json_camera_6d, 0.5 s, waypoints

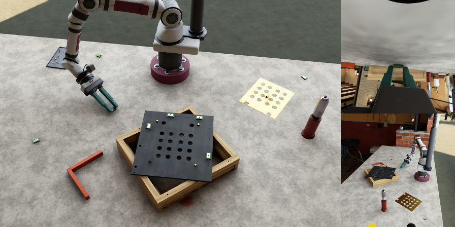R -228 -25 1317, 69 73 -6, 64 -56 53, 22. Camera 966, 0 -68 -73
{"arm": {"position": [-0.228, -0.025, 1.317], "rotation": [-0.349, 0.396, 0.849, 0.639, -0.562, 0.525], "gripper": 0.022}}

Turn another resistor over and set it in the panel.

{"arm": {"position": [-0.228, -0.025, 1.317], "rotation": [-0.350, 0.396, 0.849, 0.638, -0.562, 0.526], "gripper": 0.038}}
